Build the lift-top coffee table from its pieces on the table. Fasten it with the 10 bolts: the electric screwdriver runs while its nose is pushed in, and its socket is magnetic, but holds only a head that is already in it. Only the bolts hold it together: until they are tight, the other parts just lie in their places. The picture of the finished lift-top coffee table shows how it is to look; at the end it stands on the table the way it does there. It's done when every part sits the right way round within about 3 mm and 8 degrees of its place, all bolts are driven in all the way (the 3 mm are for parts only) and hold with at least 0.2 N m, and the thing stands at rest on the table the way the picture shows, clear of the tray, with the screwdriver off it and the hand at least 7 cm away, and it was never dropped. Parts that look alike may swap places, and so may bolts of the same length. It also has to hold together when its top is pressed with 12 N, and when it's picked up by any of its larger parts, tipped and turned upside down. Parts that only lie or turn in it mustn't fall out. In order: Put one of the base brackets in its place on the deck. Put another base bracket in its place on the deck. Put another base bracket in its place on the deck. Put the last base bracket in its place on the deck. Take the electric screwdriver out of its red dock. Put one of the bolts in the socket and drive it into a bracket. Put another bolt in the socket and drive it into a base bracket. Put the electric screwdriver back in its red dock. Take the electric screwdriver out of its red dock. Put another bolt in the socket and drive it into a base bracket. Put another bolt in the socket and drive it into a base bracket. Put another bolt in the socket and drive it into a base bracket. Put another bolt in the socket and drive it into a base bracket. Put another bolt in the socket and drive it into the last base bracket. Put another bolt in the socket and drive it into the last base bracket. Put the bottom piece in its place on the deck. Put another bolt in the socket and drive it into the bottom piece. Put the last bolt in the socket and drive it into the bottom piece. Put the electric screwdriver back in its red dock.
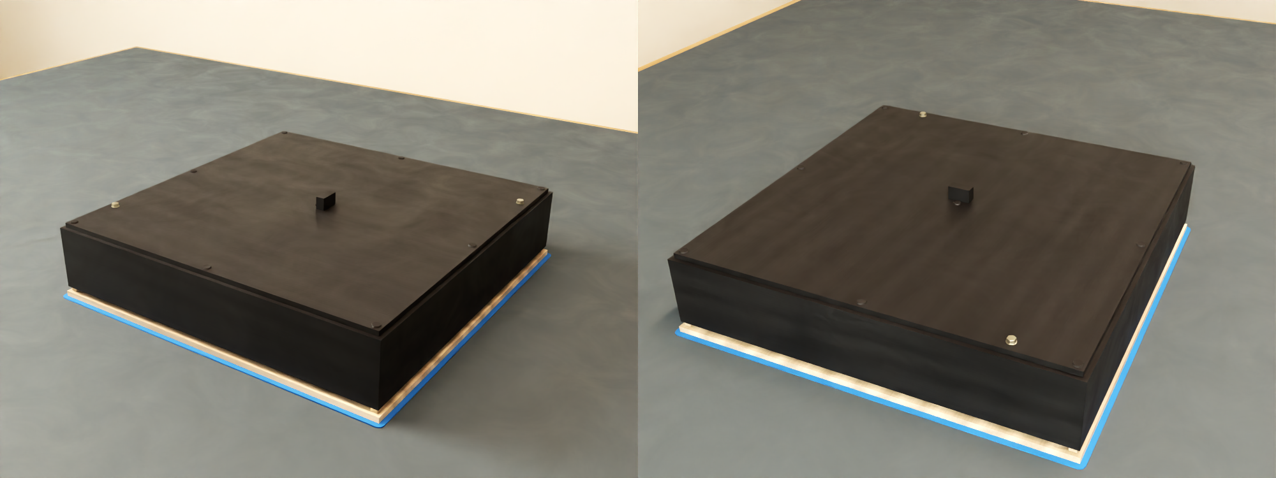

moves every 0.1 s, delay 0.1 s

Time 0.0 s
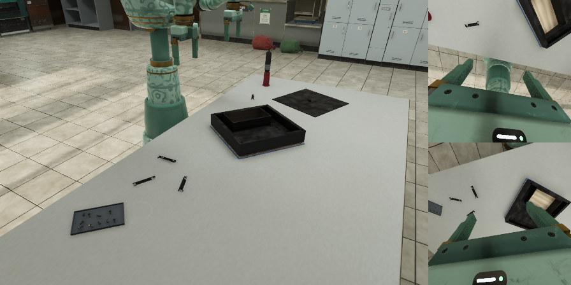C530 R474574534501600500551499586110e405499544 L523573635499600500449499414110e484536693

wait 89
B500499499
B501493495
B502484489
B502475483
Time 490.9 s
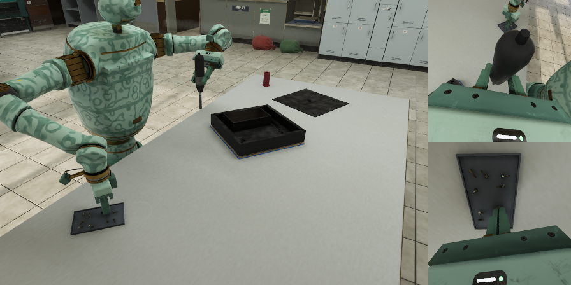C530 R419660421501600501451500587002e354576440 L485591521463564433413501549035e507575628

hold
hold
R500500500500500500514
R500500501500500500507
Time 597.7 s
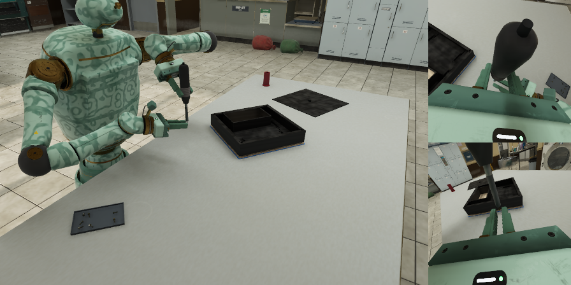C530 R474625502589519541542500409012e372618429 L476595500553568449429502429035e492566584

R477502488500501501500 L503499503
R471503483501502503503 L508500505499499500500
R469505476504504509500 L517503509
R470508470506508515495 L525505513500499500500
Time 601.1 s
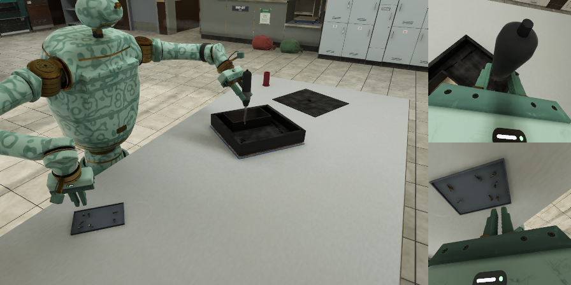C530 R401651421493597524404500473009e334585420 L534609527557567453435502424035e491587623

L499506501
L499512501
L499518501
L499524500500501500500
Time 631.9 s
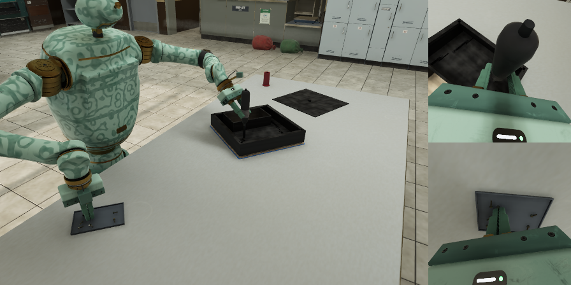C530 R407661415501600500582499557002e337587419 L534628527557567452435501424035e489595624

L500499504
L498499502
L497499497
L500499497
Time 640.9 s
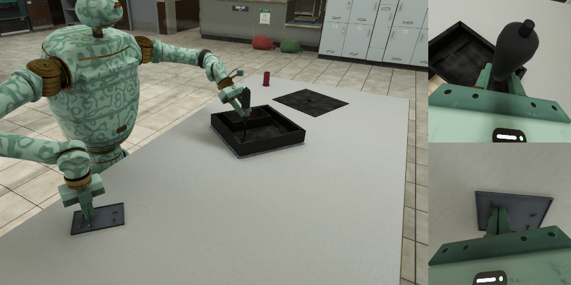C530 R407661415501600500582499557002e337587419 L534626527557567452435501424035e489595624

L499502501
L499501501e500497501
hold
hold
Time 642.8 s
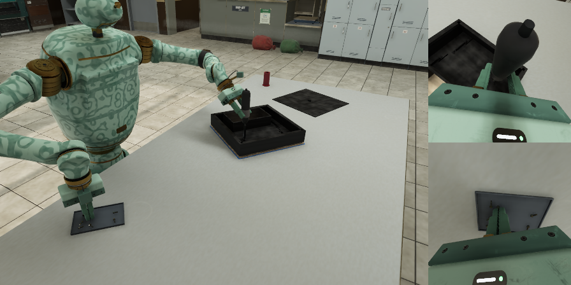C530 R407661415501600500582499557002e337587419 L534628527557567452435501424035e489595624

L497498500
L499498498
L501499498
L500499502
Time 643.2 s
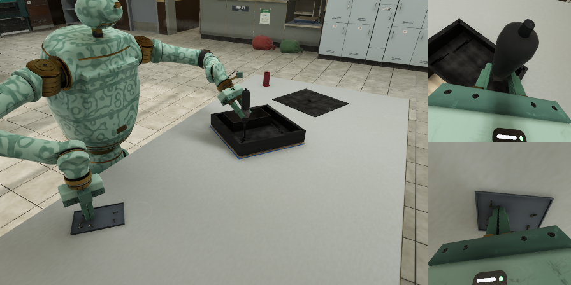C530 R407661415501600500582499557002e337587419 L534628527557567452435501424035e489595624

L498499503
L497499500
L498499497
L502499498
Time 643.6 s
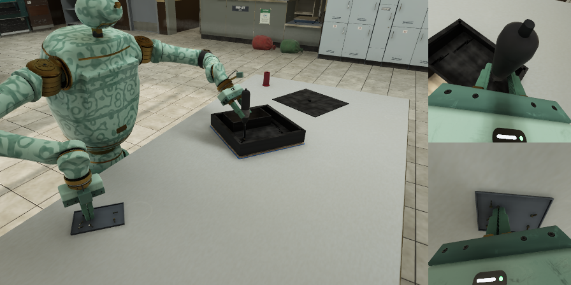C530 R407661415501600499582499557002e337587419 L534628527557567452435502424035e489595625

L502499501
L498499503
L496499502
L499499497
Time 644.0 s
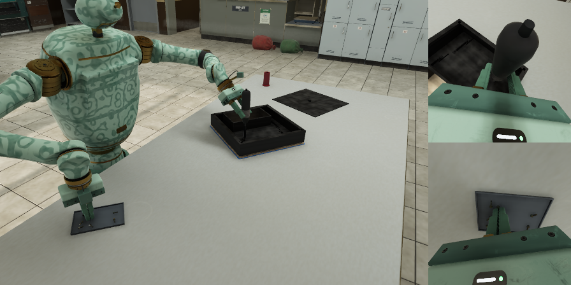C530 R407661415501600500582499557002e337587419 L534628527557567452435501424035e489595625

L501499496
L503500501
L501500503
L495500502
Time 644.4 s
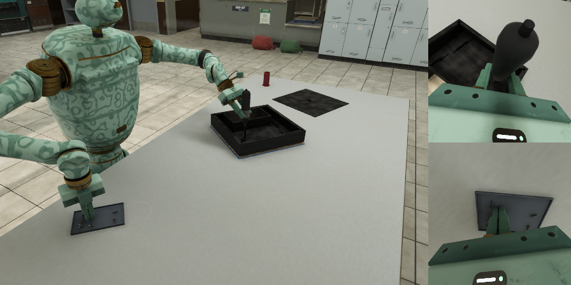C530 R407661415501600500582499557002e337587419 L534628527557567452435502424035e489595624

L495500498
L502500496
L503500498
L500500504
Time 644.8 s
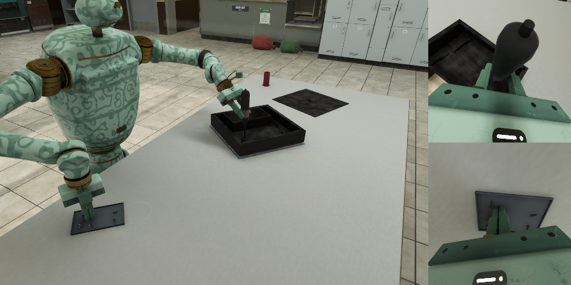C530 R407661415501600499582499557002e337587419 L534628527557567453435502424035e489595624

L497500504
L496500498
L499500495
L504500499
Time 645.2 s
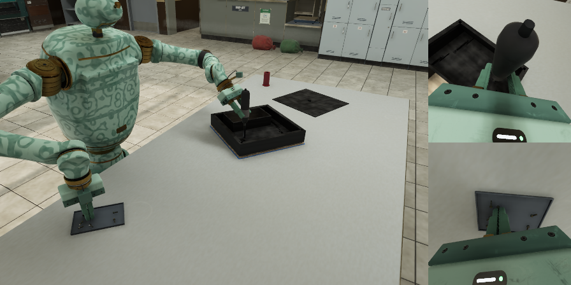C530 R407661415501600499582499557002e337587419 L534628527558566452435502424035e489595625

L505500501
L501500501
L497500500
hold
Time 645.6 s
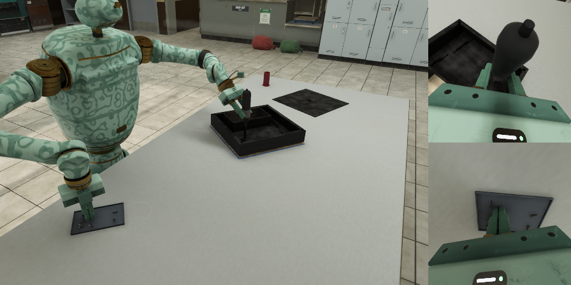C530 R407661415501600500582499557002e337587419 L534628527557567452435501424035e489595625

L498501500
hold
hold
hold
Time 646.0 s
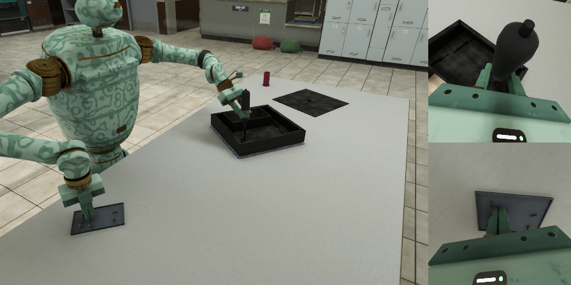C530 R407661415501600500582499557002e337587419 L534628527558566452435502424035e489596625

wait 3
L500500500
L500498500
L499497501
hold
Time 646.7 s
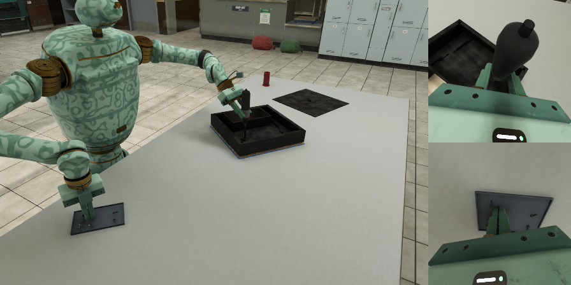C530 R407661415501600500582499557002e337587419 L534628527557566452435502424035e489595625

L499498500
L500498498
hold
L501498502
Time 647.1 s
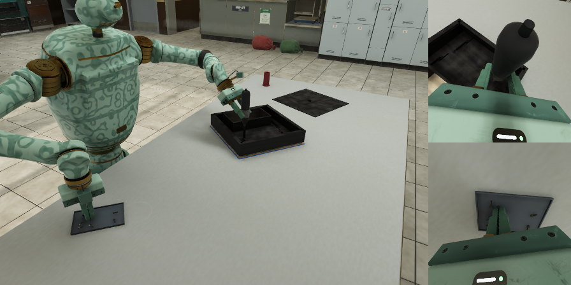C530 R407661415501600500582499557002e337587419 L534628527557567452435501424035e489595624

L500498503
L497499500
L498499498
L501498498
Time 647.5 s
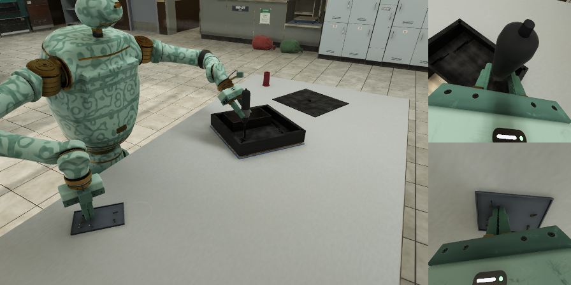C530 R407661415501600499582499557002e337587419 L534628527557567452435501424035e489595625

L502498500
L499499503
L497499503
L497499498
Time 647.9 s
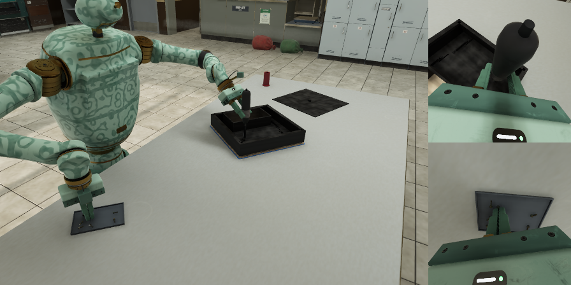C530 R407661415501600500582499557002e337587419 L534628527557567452435501424035e489595625

L500499497
L503499500
L502499502
L496499503
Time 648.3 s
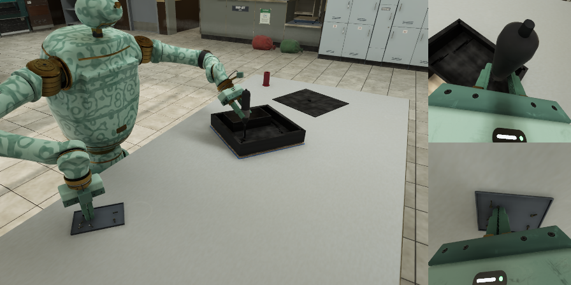C530 R407661415501600500582499557002e337587419 L534628527557567452435502424035e489595624

L495499500
L500499496
L503499497
L502500503
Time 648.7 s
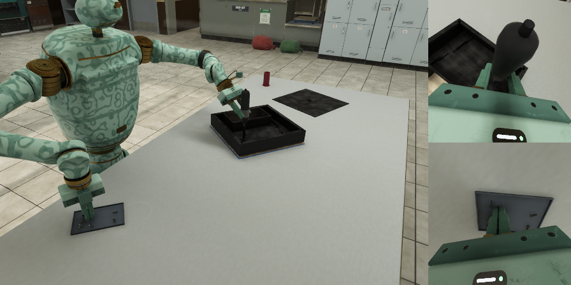C530 R407661415501600499582499557002e337587419 L533628527557567452435502424035e489595624

L498500504
L495499499
L498499496
L503500498
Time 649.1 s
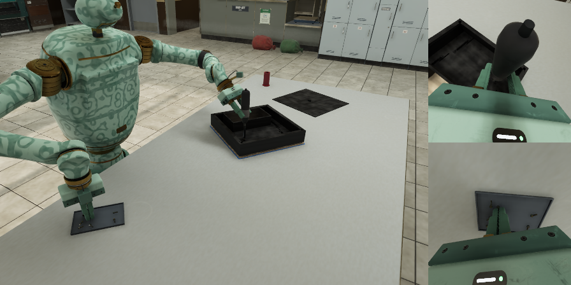C530 R407661415501600499582499557002e337587419 L534628527557566452435502424035e488596625

L503500501
L498500504
L496500502
L498500496
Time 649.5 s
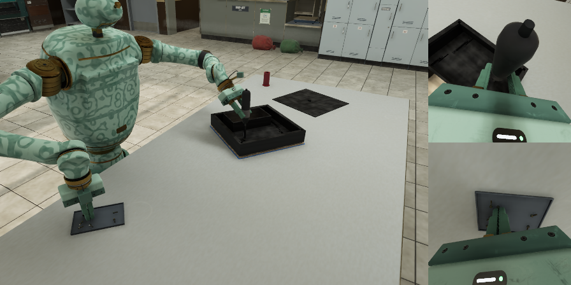C530 R407661415501600500582499557002e337587419 L534628527557566452435501424035e488596625

L501500495
L504500502e500496502
L503500504
L499500501
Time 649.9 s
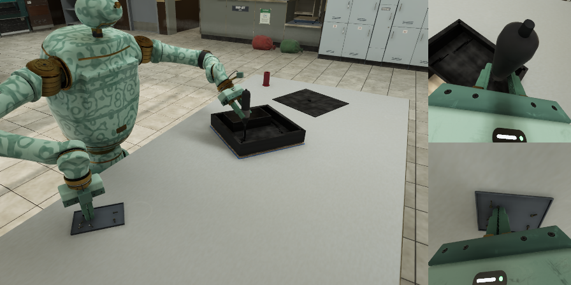C530 R407661415501600500582499557002e337587419 L534628527557567452435502424035e489595624

L497499498
hold
L499500499
hold
